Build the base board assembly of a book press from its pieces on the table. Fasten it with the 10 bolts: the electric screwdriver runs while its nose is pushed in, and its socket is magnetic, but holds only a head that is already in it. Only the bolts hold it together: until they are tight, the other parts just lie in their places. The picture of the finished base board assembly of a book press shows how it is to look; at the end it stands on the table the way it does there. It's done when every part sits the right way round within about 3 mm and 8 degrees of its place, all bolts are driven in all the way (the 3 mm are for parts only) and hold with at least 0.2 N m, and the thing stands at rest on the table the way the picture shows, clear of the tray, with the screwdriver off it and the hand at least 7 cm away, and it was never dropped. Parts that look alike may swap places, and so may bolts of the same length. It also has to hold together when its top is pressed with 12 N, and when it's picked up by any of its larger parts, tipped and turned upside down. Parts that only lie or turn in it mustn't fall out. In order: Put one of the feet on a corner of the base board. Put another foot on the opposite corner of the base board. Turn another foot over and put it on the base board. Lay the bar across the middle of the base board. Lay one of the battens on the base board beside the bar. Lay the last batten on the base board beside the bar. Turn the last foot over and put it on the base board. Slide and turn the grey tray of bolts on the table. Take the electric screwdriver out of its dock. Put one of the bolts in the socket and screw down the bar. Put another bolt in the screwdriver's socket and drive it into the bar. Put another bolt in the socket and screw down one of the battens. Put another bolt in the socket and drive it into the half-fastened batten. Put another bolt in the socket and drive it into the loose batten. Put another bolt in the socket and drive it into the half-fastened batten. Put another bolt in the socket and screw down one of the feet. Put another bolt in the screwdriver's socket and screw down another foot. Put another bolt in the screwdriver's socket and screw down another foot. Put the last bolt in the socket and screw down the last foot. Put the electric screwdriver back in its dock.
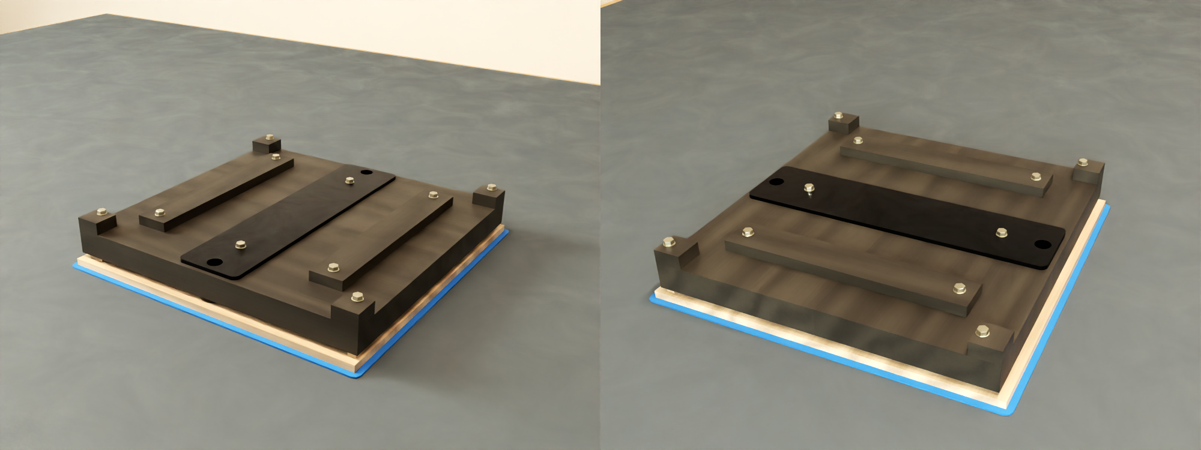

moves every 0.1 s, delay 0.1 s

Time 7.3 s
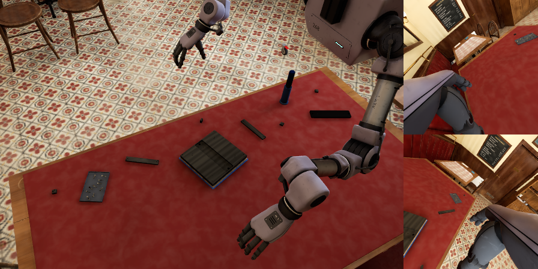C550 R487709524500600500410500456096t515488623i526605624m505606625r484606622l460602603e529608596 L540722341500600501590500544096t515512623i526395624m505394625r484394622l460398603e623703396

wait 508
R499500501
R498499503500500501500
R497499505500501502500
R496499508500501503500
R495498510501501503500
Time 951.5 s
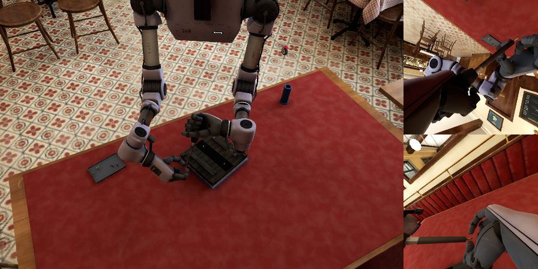C550 R484752417580544540536518409005t515532608i522560610m505543574r489540566l473538559e448728500 L482712430418459461556455430000t535436603i521462567m505462567r489467563l474469560e544734509

R484499496497498501500 L506504503i500494491m501492488r500492491l499490489
R479503500495494502500 L507505502502499499500i500494491m501492488r500492491l499490489
R472509507490489504500 L507509500505498497500i500494491m501492488r500492491l499490489
R465514514486484506500 L507514499507497496500i500494491m501492488r500492491l499490489
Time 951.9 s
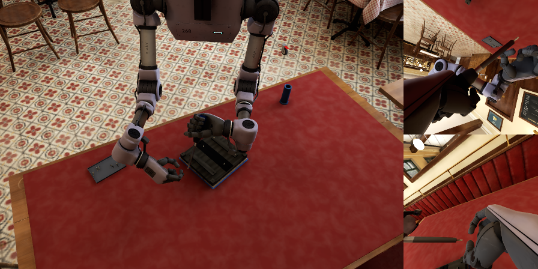C550 R478752415578547542540515409004t515532608i522560610m505543574r489540566l473538559e442727497 L485714431418459460556456430000t535436603i521462567m505462567r489467563l474469560e546734510

R461516518483481508500 L508518499510495496500i500494491m501492488r500492491l499490489
R457517520481479509500 L511521498513494495500i500494491m501492488r500492491l499490489
R456518520481478508500 L513524497515493494500i500494491m501492488r500492491l499490489
R455518519482478508500 L514527496516493493500i500494491m501492488r500492491l499490489
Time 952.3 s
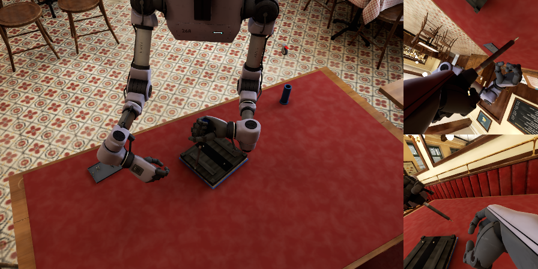C550 R460759423559566546562499421004t515532608i522560610m505543574r489540566l473538559e431726497 L488722430419471449558463428000t535436603i521462567m505462567r489467563l474469560e551735514

R454518521481478509500 L515528497516492493500i500494491m501492488r500492491l499490489
R456518522481478509500 L514527497516492493500i500494491m501492488r500492491l499490489
R457519522482478508500 L513525497515493494500i500494491m501492488r500492491l499490489
R455520522481478508500 L511524496514494495500i500494491m501492488r500492491l499490489
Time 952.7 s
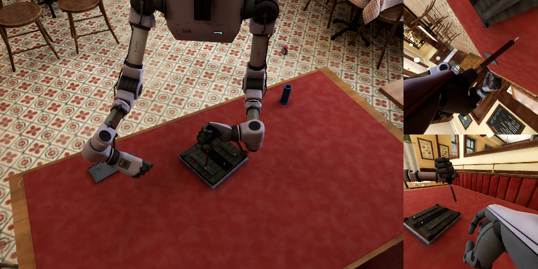C550 R440768432535585540584490447004t515532608i522560610m505543574r489540566l473538559e422725500 L495734428423493436563474427000t535436603i521462567m505462567r489467563l474469560e557736518

R455521522481478509500 L509521497511495495500i500494491m501492488r500492491l499490489
R456520523481478509500 L506517499508496496500i500494491m501492488r500492492l499490489
R456520523481478509500 L505515499i500494491m501492488r500492492l499490489
R457520521482480508500 L502513500502499499500i500494491m501492488r500492492l499490489
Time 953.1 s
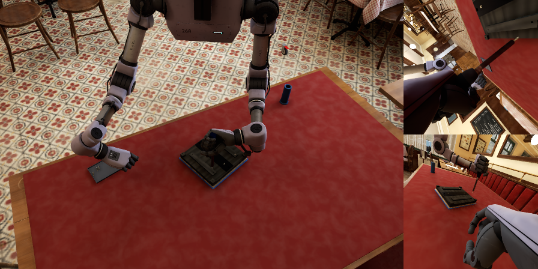C550 R419777441512597521598492481004t515532608i522560610m505543574r489540566l473538559e413725507 L499744427428509431567482428000t535436603i521462567m505462567r489467563l474469560e560736519

R466524517486484506500 L501513500502499499500i500494491m501492488r500492491l499490489
R477527512490488505500 L500514500i500494491m501492488r500492491l499490489
R490524506 L501510499i500494491m501492488r500492491l499490489
R497517502 L501507499i500494491m501492488r500492491l499490489
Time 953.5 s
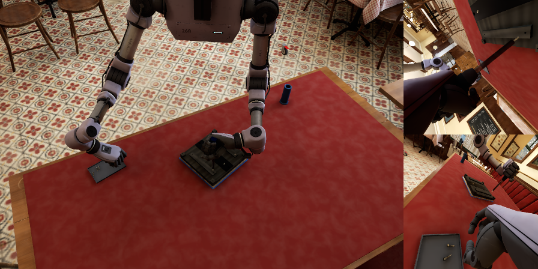C550 R404788448500600501600500507004t515532608i522560610m505543574r489540566l473538559e408725515 L500751427429511430568483429000t535436603i521462567m505462567r489467563l474469560e560736519

R500508499 L500503499i500494491m501492488r500492491l499490489
Li500494491m501492488r500492491l499490489
Li500494491m501492488r500492491l499490489
R501500500 Li500494491m501492488r500492491l499490489
